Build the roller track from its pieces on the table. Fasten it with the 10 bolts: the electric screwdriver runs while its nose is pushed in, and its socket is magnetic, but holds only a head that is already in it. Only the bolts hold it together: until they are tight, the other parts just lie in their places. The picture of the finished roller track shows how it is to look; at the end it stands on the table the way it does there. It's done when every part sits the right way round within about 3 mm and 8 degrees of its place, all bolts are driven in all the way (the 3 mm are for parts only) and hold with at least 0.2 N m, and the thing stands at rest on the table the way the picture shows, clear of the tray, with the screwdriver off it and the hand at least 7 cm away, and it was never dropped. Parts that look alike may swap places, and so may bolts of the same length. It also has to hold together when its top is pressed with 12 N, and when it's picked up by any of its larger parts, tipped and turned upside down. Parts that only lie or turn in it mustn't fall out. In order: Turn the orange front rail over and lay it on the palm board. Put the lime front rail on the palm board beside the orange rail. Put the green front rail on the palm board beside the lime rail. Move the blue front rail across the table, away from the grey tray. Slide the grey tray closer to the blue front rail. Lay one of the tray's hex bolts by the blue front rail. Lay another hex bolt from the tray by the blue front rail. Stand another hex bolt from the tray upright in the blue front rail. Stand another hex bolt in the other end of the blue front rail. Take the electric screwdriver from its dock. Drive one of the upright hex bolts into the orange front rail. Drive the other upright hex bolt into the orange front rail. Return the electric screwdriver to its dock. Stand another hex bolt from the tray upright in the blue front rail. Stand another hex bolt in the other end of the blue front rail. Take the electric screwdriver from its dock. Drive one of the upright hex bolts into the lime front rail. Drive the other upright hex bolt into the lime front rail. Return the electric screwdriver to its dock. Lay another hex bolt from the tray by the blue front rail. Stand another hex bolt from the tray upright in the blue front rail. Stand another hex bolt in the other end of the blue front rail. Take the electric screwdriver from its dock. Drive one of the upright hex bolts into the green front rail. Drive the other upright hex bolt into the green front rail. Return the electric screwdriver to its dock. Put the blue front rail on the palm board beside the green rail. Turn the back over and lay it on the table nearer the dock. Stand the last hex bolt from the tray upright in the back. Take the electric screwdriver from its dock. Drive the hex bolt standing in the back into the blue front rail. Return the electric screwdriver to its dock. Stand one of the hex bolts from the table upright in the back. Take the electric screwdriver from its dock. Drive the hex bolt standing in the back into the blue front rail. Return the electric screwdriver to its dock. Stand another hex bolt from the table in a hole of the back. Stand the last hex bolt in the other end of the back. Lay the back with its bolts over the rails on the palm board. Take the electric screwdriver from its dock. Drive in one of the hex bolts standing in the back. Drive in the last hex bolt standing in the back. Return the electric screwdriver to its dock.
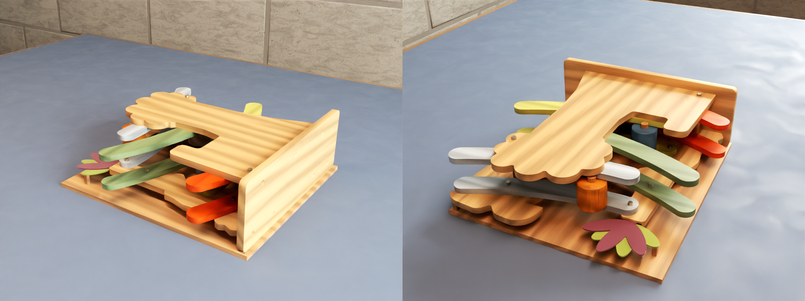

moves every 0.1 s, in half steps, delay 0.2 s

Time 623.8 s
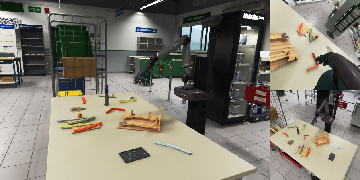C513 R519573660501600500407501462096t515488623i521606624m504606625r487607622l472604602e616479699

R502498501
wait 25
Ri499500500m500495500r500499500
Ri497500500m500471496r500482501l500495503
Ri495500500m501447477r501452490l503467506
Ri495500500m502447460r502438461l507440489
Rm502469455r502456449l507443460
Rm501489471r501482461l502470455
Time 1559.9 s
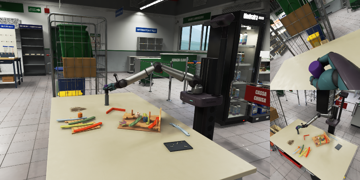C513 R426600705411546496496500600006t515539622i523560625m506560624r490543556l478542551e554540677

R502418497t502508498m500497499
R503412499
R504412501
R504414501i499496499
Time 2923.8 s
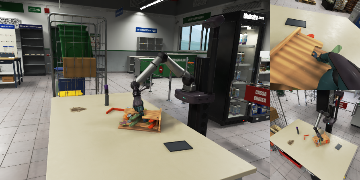C513 R519624601535593503484509402064t513506624i522591625m506579625r490544555l479542551e560517663

R504502501
R503502502500500500500
R501502503501496503500t503522499
R499502504t504522499
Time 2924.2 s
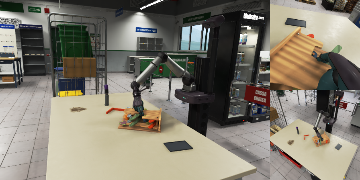C513 R519624601535594503483509402064t513506624i523591625m506579625r490544555l479542551e560517663

R498500503499498502500
R497500501
Rt501522498
R499500497
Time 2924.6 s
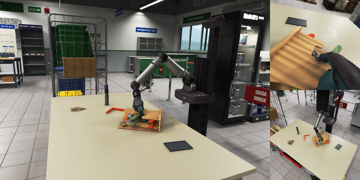C513 R519624601534594504485509402064t515506624i523591625m506579625r490543555l479542551e560518662

R500500500
R502498501499502497500
R501498503m500491499
R501498503498500496500
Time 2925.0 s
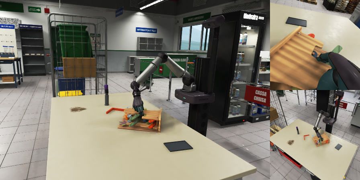C513 R519624601534594504486509401064t515506624i523591625m506579625r490543555l479542551e559518662

hold
hold
R501498503
hold
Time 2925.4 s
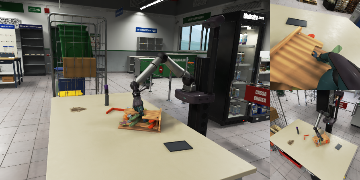C513 R519624601535594504486509401064t515506624i523591625m507579626r490543555l479542551e559518663

hold
hold
hold
hold
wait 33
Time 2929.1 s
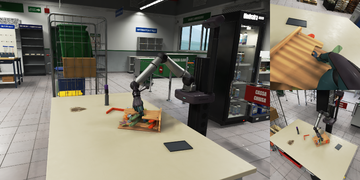C513 R519624601535594504486509401064t515506624i523592625m507579626r490543555l479542551e559518663

hold
hold
R499498502
hold
hold
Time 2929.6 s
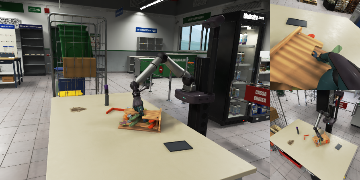C513 R519624601535594504486509401064t515506624i523591625m507579626r490543555l479542551e559518663

R498500499t500512500i500496501m500494500
R498500499501500498500t500501500i500499500m500499500
Rt500498500i500502500m500502500
R498500499500498500500t500497500i500504500m500504500
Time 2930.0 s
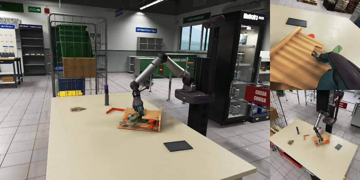C513 R519624601535594504486509401066t515505624i523592625m507580626r490543555l479542551e559518663

R498500499499498504500t499500500i500502500m500502500
R499498497499498509500t500498500i500503500m500503500
R499496497497500515500t500487499i500511499m500523499r500500504l500499503
R501494498498500518500t500487499i500509500m499526498r500498505l500498505
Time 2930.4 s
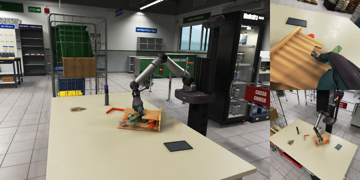C513 R518624601534594504487509401072t515502624i523595625m507583626r490543555l479542551e559518662

R503494502498500521500t500490499i500503500m499525497r500497508l500497506
R505494503499500523500t500499500m498513497r500498507l500499505
R505494503498500521500t500502501m499501500r500499505
R505494503500500519500t500503501m500492501l500500502
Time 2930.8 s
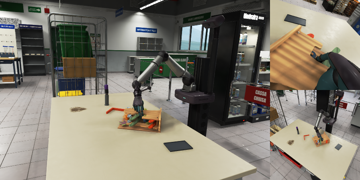C513 R518624600522597503486507401096t515488623i523602625m506612624r490541563l479539557e562514664

Rm501491502
R503496502500500507500m501494501r500500501
hold
R502498501
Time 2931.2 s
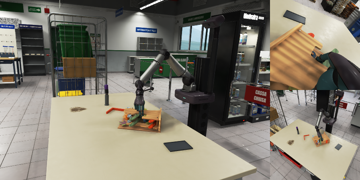C513 R518623601514599503485505401096t515491624i523602625m506604625r490540566l479539559e564511665

Rm500499500
hold
hold
R501496503
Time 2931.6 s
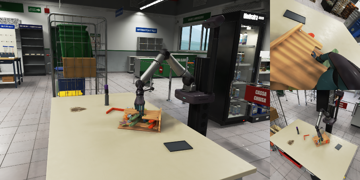C513 R518623600513599503485505401096t515492624i523602625m507602625r490540566l479539559e564511665

R502494501
R502490501
R502486501
R502484501
R501484503
R502486501
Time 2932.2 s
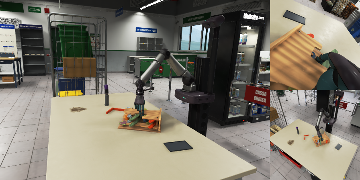C513 R518622600513599503485505401096t515492624i523602625m507602625r490540566l479539559e565510665

R501488503
R500490500
hold
hold
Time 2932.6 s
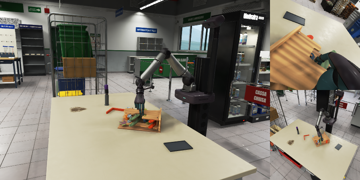C513 R518620600513599503485505401096t515492624i523602625m507602625r490540566l479539559e566509665

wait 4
R502496504t500499500i501501500m500501500
R503490502
R503480502t500497499i500503499m500503500
R502468501
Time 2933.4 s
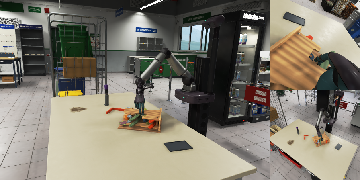C513 R518619600513599503485505401096t515491624i524603625m507603625r490540566l479539559e566509665

R501464503m500503500
R501468503
R502476501t500499500
hold
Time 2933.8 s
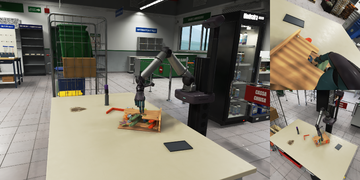C513 R518614600513599503485505401096t515489623i523603625m507606625r490540566l479539559e569506666

hold
R501498503
hold
hold
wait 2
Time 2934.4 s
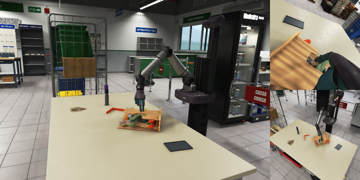C513 R518612600513599503485505401096t515488623i523603625m507606625r490540566l479539559e570505666

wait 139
R499494504
R497488508498502499500e504494498
R494476520497506498500
R491464535495514497500
R485454555492522495500
R480450573489530491500
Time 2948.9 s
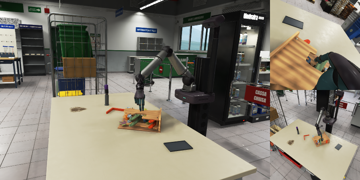C513 R517610602514599502483504402096t515488623i523603625m507606625r490540566l479539559e571503667

R474450586486536488500t500501501i500501500m500498500
R470452597484540487500
R468458603483540486500t500504501i500499500
R469464609483540486500t500502500m500498500
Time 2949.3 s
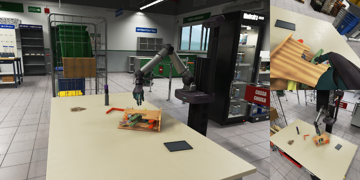C513 R514602614519598492466499406096t515489623i523604625m507606625r490540566l479539559e575498676

R470470612480540487500t500506502i500498501
R467472615482540488500t500501500m500497500
R464476617480540487500t500504501i500498501m500499500
R458482618480540487500t500508501i500496501m500497501r500500499l500500499e500504543
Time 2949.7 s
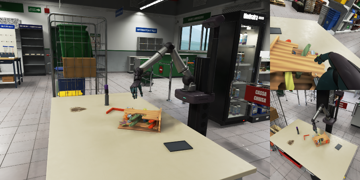C513 R509595632522595477444493418095t515493624i523603625m507603625r490540566l479539559e578496686

R452488617480540487500t500512502i500494501m500496501r500500497l501500497
R447490613479540488500t500512502i500494501m500495501
R444492611479540488500t500506501i500497500m500497500r500500497l501501497
R441494612479538488500t500505500i500498500m500497500r500500497l500500497
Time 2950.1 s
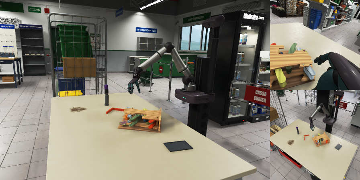C513 R501592651522589460425489435081t516502626i523597627m507599626r490540564l479539557e578497694

R439496611479538488500t500501500m500499500l500500498
R439496608478538490500t500503499i500498500m500498500r500500497l500500498
R436496609478540490500t500501500i500499500r500501497l500501498
R434498607479540491500t500503500i500498500m500497500l500501498
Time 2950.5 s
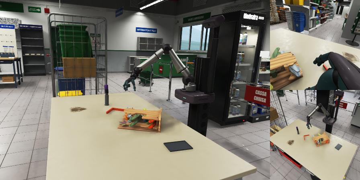C513 R490591670517582445411488455072t516508626i523594627m506596626r490540561l479539554e574502703

R430502607478540493500t500501499r500501497l500501498
R428506606478540493500t500503499i500498499m500497499
R424510601477540492500t500501499m500499499r500501498l500501499
R421510591477540492500t500506499i500495499m500495499
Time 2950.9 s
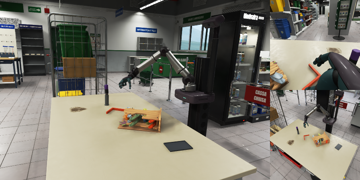C513 R478591688506573432403488479067t516511626i523591627m506594626r490541558l479540552e569509711

R420512581477540495500t500506499i500493500m500494500r500501499e465556527
R420512574479540496500t499491499i501500499m500498500r500498507l500498506
R420518567479542496500r500498507
R417522558478542497500
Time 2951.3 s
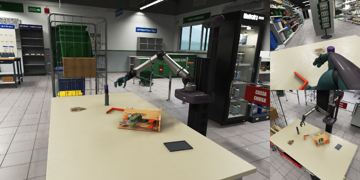C513 R464592703492563422400492503056t516516625i523585626m506588625r490542556l479541551e563519717

R417528546478542497500t500496500r500500502
R420532534479540498500r500500503l500500503
R429532520482536498500
R442528508486532500500
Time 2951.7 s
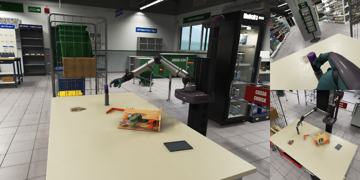C513 R448596714474552419404496528070t515504624i524589625m506590625r490540564l479539557e558529720

R458520499490524501500
R474512495494516501500
R487504494497508501500
hold
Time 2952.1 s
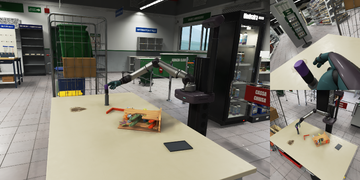C513 R439600716462546420410500543071t515504624i524589625m506590625r490540566l479539560e555535720

R499498497500502500500
hold
hold
hold
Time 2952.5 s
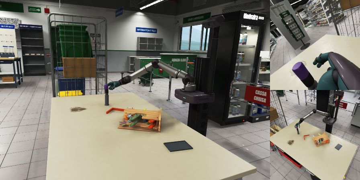C513 R436601715459545421411500547071t515504624i524589625m506590625r490540566l479539560e555536719

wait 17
R501496496
R497496486
R489496476498500499500
R481496464498500496500
R475496457498500496500
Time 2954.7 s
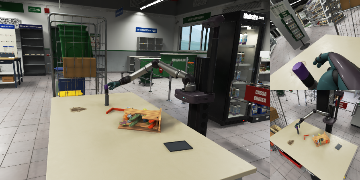C513 R436601715458545421412500547071t515504624i524589625m506590625r490540566l479539560e554535719

R477494451498500496500
R480494454498500496500
R486494460
R489496469
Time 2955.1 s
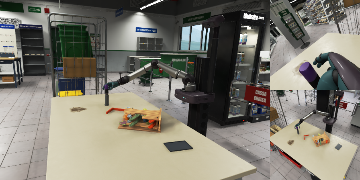C513 R432601707460545420412503547071t515504624i524589625m506590625r490540566l479539560e552537714

R495496482498500499500
hold
hold
Rt500509500i500489500m500490500
